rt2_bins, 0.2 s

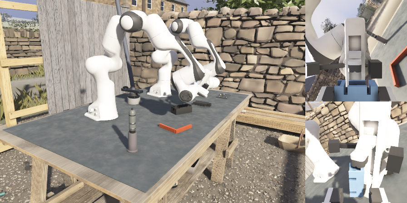R 506 -30 217, -24 97 6, 86 24 -46, 28. L 500 11 215, -14 -98 13, -45 -6 -89, 42. Camera 1057 -1378 490, -52 81 -27, 84 54 2

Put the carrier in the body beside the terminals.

0 127 135 129 128 129 128 165 128 128 128 128 128 128 135
